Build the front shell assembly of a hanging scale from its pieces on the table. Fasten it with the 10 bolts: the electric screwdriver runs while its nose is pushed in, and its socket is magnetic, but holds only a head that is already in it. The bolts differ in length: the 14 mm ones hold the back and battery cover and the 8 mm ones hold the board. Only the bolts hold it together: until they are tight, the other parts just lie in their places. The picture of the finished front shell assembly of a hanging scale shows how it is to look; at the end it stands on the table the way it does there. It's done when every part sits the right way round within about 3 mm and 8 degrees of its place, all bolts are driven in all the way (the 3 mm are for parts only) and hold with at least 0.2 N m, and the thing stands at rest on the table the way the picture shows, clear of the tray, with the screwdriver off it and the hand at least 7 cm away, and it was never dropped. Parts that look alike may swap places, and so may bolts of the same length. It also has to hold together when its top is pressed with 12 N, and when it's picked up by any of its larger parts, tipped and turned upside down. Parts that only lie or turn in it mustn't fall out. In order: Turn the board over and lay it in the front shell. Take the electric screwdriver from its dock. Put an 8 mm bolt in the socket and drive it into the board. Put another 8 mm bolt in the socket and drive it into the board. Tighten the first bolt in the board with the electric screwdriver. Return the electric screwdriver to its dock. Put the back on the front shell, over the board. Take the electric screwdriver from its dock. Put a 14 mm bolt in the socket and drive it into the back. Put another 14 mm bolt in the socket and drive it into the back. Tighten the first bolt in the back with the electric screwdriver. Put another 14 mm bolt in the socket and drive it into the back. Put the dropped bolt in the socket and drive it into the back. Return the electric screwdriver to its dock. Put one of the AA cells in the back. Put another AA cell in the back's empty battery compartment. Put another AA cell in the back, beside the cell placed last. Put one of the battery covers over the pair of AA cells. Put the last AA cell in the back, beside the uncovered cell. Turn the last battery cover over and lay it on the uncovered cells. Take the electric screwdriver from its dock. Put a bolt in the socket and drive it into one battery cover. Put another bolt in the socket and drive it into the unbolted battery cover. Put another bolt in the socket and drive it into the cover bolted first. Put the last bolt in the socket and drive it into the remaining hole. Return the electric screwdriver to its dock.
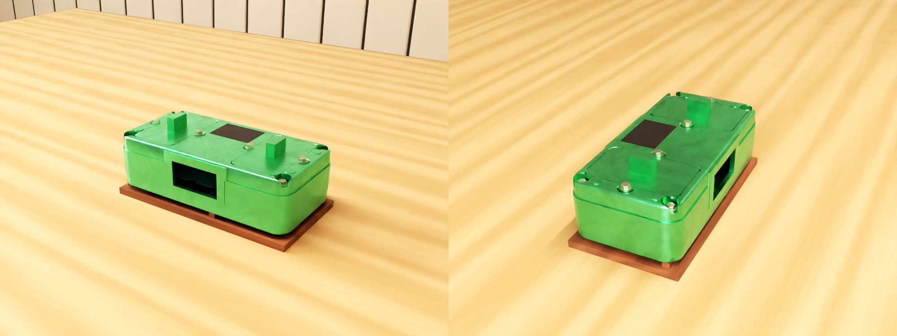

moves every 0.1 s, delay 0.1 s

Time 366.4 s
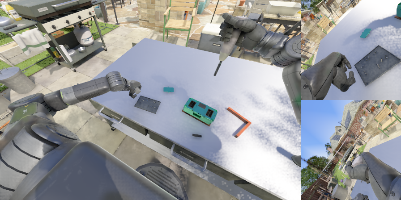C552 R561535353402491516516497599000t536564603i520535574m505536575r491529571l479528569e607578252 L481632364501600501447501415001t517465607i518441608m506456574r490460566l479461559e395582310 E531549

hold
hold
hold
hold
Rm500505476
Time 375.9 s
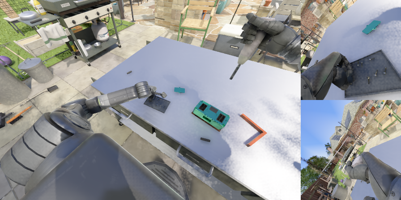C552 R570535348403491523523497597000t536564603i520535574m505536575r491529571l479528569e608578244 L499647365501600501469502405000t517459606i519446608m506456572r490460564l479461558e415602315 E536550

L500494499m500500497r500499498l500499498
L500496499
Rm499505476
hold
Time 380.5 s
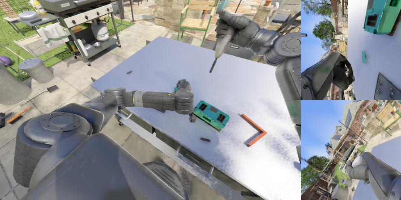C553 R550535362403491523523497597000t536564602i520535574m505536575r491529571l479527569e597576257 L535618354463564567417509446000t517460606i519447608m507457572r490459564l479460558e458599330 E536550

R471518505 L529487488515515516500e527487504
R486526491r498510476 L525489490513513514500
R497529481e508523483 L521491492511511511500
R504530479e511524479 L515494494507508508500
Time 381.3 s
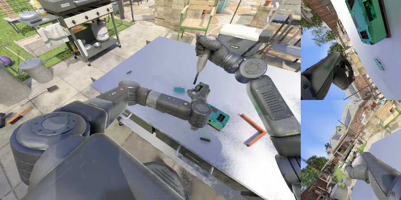C552 R539554359403491524524497597000t536564602i520535574m505536575r491529570l479527569e594588253 L551610350470531590405492471000t518459607i519446608m507457572r490459564l479460558e472593332 E536550

hold
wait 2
Rm499505476
R499498498
hold
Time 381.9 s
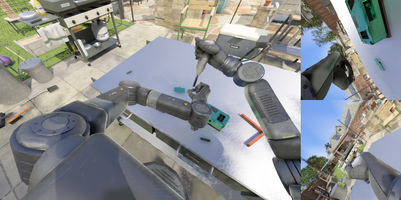C552 R539556359403491523524497597000t536564603i520535574m506536575r491529570l479527569e594589252 L551610349471531591404493472000t518459607i519446608m507457572r490459564l479460558e472593332 E536550

hold
hold
R500498499
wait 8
Lt499500499
Rm498505476
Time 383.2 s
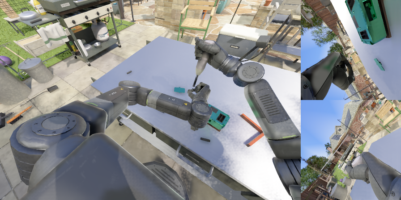C552 R539556359403491523523497597000t536564603i520535574m506536575r491529570l479527569e594589252 L551610349471531591404493472000t518459607i519446608m507457572r490459564l479460558e472593332 E536550

hold
Lt500499500
hold
hold
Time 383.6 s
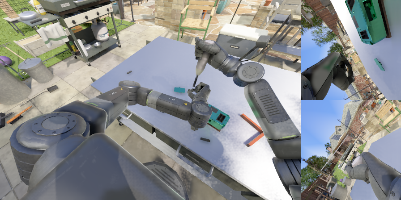C552 R539556359403491523523497597000t536564603i520535574m505536575r491529570l479527569e594589252 L551610349471531591404493472000t517460606i519447608m507457572r490459564l479460558e472593332 E536550

hold
Rm499505476
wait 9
Rm500505476r499510476
L500497499
L500496498
L500495497
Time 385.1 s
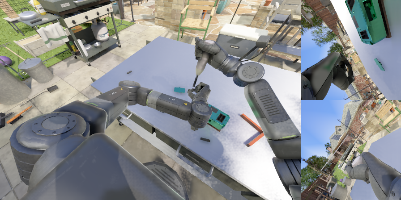C552 R539556359403491523524497597000t536564603i520535574m506536575r491529570l479527569e594589252 L551610349471531591404493472000t517459606i519446608m507457572r490459564l479460558e472593332 E536550

L500495497
Rr498510476 L500495498
hold
Rm499505476
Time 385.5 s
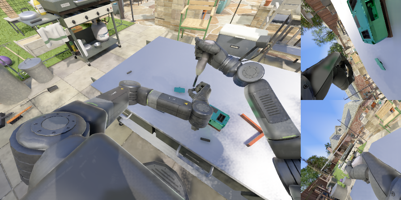C552 R539556359403491523524497597000t536564603i520535574m506536575r491529570l479527569e594589252 L552609349471531591404493472000t517459606i519446608m507457572r490459564l479460558e472593332 E536550

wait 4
Lt501500500
hold
hold
hold
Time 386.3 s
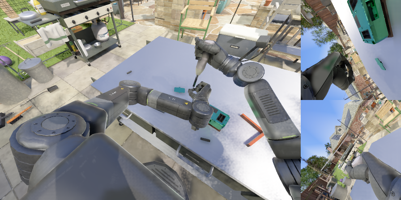C552 R539556359403491523524497597000t536564603i520535574m506536575r491529570l479527569e594589252 L552608349471531591404493472000t517460607i519447608m507457572r490459564l479460558e473593332 E536550

hold
hold
hold
hold
Rm498505476
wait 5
Rm499505476
hold
hold
Rl500513475
hold
hold
hold
Rl499513475
hold
hold
hold
Rm500505476
hold
hold
hold
Rl498513475
R499498498500498500500 L500499498500502500500
R499498497500496500500m499506476 L500498498500504500500t499499499
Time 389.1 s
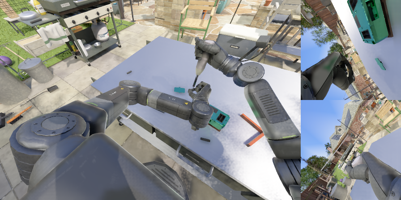C552 R539556359403491523524497597000t536564603i520535574m506535575r491529570l479528569e594589252 L552608349471531591404493472000t518460607i519447608m507457572r490459564l479460558e472593332 E536550

R499498497500493500500 L499498498500507499500
R499498497500492500500m499506476 L498498498500507499500
R499497497501494500500 L498499499500506499500
R499497497501496500500 L499499499500504499500
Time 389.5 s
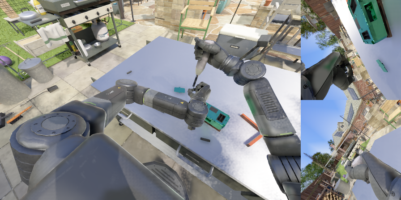C553 R538556358402490514514497599000t536564603i520535574m506534574r491529570l479527569e591590254 L552608348479531593402493480000t517460606i519447608m507457572r490459564l479460558e469592334 E536550

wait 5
Rm498507476
hold
Rr498510476
hold
Rl499513475
hold
hold
hold
hold
Rt497510494
Lt501500500
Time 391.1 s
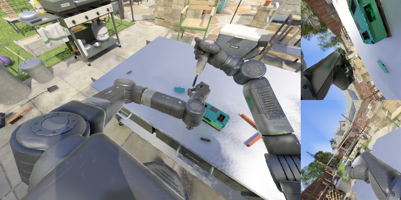C552 R538555357401489512512496599000t536564603i520535574m505534574r491529570l479527569e590591255 L552608349482531593402494483000t517460606i519447608m507457572r490459564l479460558e467592334 E536550

hold
hold
Lt500499500
Rm499507477
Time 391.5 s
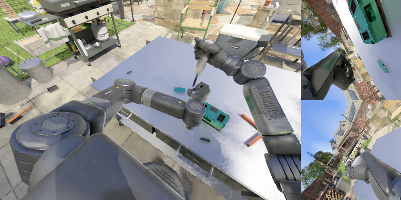C552 R538555357401489512512496599000t536564603i520535574m505534574r491529570l479527569e590591255 L552608349482531593402494483000t518460606i519447608m507457572r490459564l479460558e467592334 E536550

hold
hold
hold
hold
hold
Rt498510493
hold
hold
hold
Rt498510494
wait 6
L500498500t500497498i500503498m500500499r500500499
Rr499510476 L499497502500501500500i501503498m500500497r500500497l500500498
L499496503t501496498
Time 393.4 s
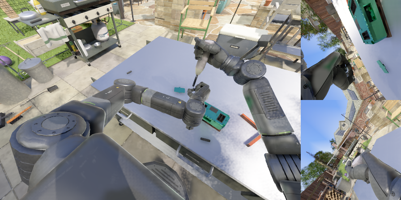C552 R538555357401489512512496599000t536564603i520535574m505534574r491529570l479527569e590591255 L552608349482531593402494483000t518459606i519447608m507457571r490459564l479460558e467592334 E536550

L499496503500501500500m500500497r500500497l500500498
L500495501m500500497r500499498l500499498
Lr499499498l500499498
L500497499m500499498l500499498
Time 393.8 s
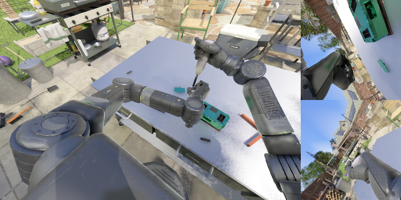C553 R538555357401489512512496599000t536564603i520535574m505534574r491529570l479527569e590591255 L551607350483531593401494484000t518459606i519447608m507457567r490459560l478460555e466591335 E536550

Rr498510476 Lr500500499
hold
L499498500
R500498498 L499498499
hold
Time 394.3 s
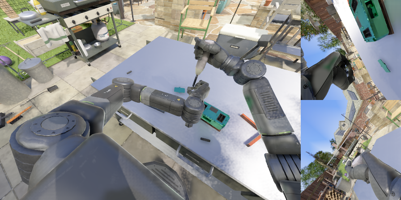C553 R538555357401489512512496599000t536564603i520535574m505534574r491529570l479527569e590591255 L551607350483531593401494484000t518459606i519447608m507456565r490458559l478459553e465591335 E536550

Rm500507477
L500499498
hold
hold
